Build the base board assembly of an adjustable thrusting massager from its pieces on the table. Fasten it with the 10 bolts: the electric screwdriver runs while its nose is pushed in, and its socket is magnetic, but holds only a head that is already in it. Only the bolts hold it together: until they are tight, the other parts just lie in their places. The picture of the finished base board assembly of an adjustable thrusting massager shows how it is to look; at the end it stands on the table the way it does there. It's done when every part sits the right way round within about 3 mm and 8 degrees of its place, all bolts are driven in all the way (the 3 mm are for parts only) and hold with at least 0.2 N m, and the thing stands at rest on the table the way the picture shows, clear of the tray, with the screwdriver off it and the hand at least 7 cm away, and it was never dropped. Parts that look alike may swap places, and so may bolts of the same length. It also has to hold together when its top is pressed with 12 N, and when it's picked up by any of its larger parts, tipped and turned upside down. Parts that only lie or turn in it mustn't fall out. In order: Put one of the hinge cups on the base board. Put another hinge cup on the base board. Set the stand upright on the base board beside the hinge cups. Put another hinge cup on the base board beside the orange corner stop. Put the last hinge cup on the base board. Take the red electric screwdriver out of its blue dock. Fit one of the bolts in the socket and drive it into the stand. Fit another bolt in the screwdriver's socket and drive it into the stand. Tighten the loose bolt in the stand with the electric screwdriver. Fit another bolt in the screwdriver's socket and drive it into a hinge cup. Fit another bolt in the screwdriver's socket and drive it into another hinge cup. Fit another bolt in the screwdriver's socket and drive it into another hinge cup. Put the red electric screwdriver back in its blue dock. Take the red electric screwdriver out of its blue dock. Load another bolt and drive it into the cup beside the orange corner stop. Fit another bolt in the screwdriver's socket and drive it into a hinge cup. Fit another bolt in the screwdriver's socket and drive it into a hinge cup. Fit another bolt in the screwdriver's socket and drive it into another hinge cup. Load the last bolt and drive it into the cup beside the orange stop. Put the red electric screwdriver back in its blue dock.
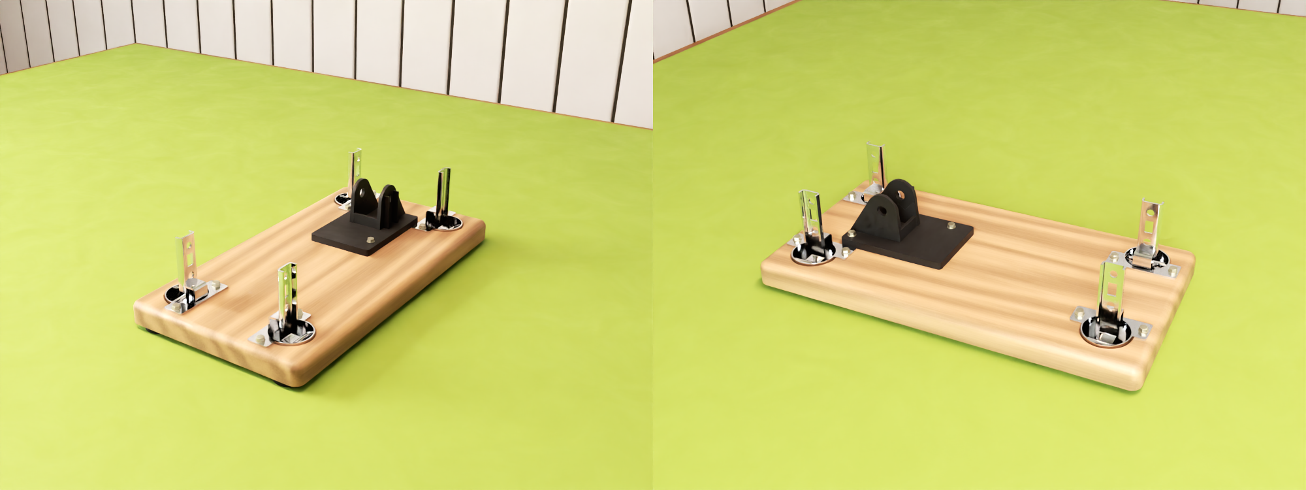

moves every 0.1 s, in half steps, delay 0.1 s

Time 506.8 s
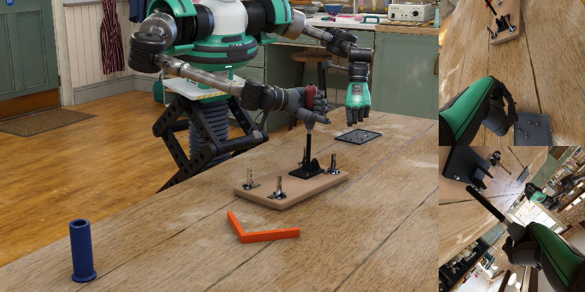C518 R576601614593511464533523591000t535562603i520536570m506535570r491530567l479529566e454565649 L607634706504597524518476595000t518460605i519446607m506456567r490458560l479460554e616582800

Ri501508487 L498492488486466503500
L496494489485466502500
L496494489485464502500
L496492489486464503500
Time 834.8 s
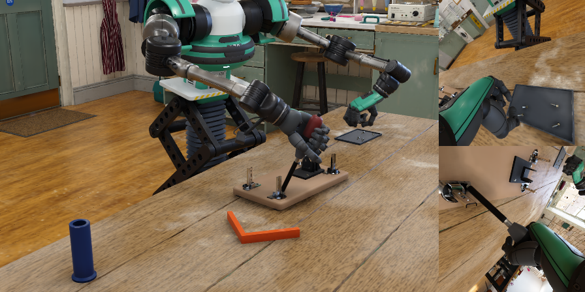C518 R565616580564543436550539577000t536562603i520536570m506535570r491530568l479529566e465567648 L617640717501600507600499497004t517467606i518439608m506456574r490460566l479461559e612587785

R507476501
R503488501m499507483r498509478
hold
hold
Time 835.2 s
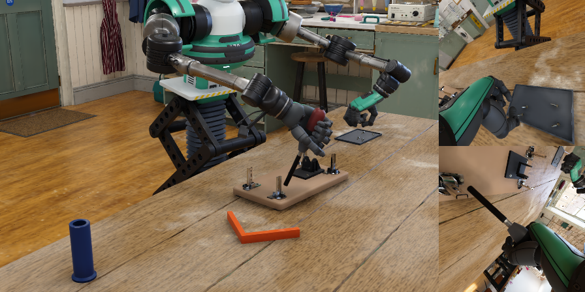C518 R567613580564542436551539577000t536562603i520536570m505535570r491530568l479529566e466565648 L617640717501600507600499497004t517467606i518439608m506456574r490460566l479461559e612587785

hold
hold
hold
Rr499509478
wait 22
Rm500507483
Ri500510489
Rl499510478
hold
hold
Rr500509478
hold
hold
hold
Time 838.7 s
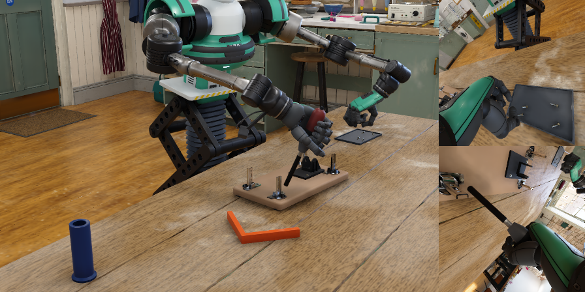C518 R567613580564542436551539577000t535562603i519536570m506535571r491530568l478529566e466566648 L617640717501600507600499497004t517467606i518439608m506456574r490460566l479461559e612587785

hold
Ri501509488r499510479
hold
Rl500510478
Rr498510480
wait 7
Rr499510481
hold
L500510504500496500500
Rr498510481 L500524512500492500500
L499532514500488500500
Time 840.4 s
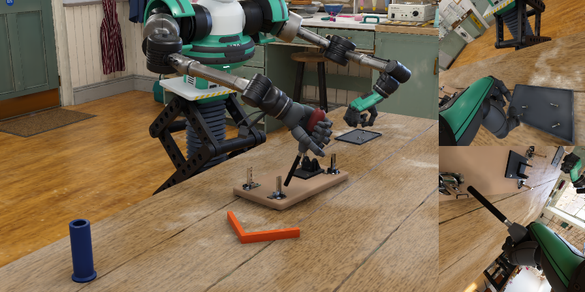C518 R567613580564542436551539577000t536562603i520536570m506535571r491530567l479529567e466566648 L617641717501600507600499498004t517467606i518439608m506456574r490460566l479461559e612587785

L498534513500488500500
Rm499506483 L499532510500492500500
L498526505
L501516502
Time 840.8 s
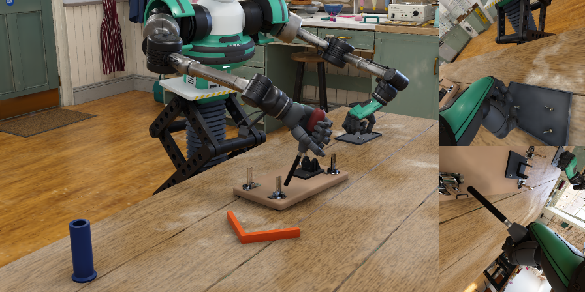C518 R567613580564542436551539577000t535562603i520536570m505535571r491530567l479529567e466566648 L617648720500600507600500506004t517467606i518439608m506456574r490460566l479461559e611589789

Rr499510482
hold
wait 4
L500502500
L500504500
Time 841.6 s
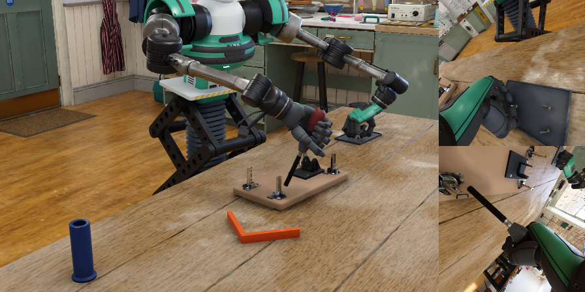C518 R567613580564542436551539577000t535562603i520536570m505535571r491530568l479529567e466566648 L617650720500600507600499506004t517467606i518439608m506456574r490460566l479461559e610590789

L500506500
L499506503
Rm500506483r498510482 L499506503
L500506500
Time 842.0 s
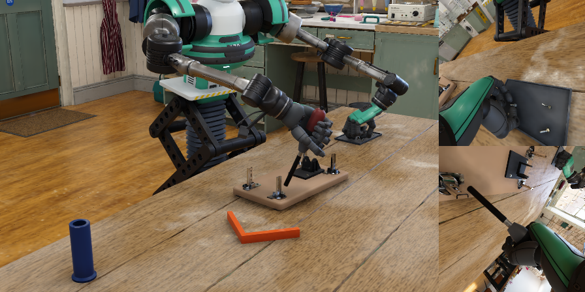C518 R567613580564542436551539577000t535562603i520536570m505535571r491530568l479529567e466566648 L617651720500600507600500506004t517467606i518439608m506456574r490460566l479461559e610590788

L500498500
hold
hold
hold
